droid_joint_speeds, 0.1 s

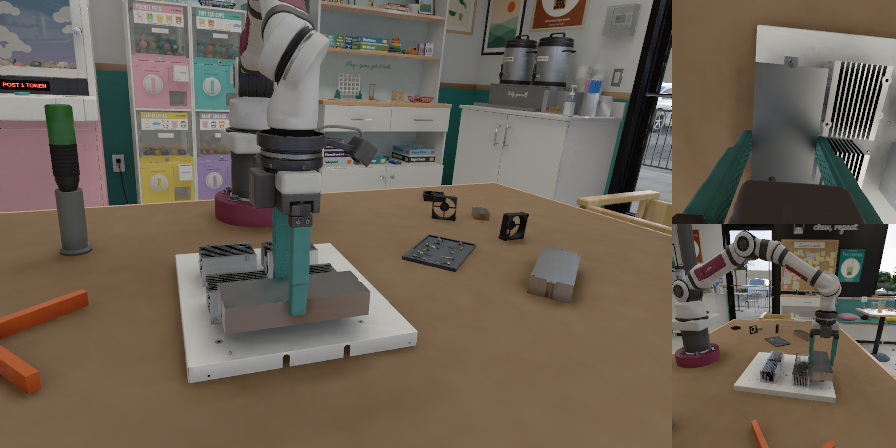R joints 12 56 64 -19 70 63, 510 -111 72, 0 0 -100, -100 9 0, 59. Camera 949 -277 298, -85 43 -30, 43 90 5

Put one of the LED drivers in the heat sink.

[0.00, 0.02, 0.00, 0.01, -0.02, 0.01, 0.38]
